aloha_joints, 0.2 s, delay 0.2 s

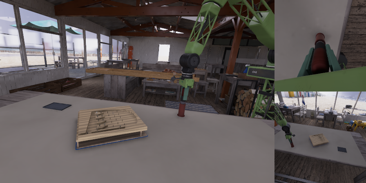R joints -5 56 108 -1 17 12, 829 65 116, 0 0 -100, -12 -99 1, 32. Torso joints 816. Base. Camera 1276 831 379, -17 -95 -26, -98 17 5
[-0.083, 0.974, 1.878, -0.015, 0.297, 0.215, 0.31, 0.816, 0.000, 0.000, 0.000]

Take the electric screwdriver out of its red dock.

[-0.083, 0.959, 1.881, -0.010, 0.309, 0.210, 0.00, 0.816, 0.000, 0.000, 0.000]
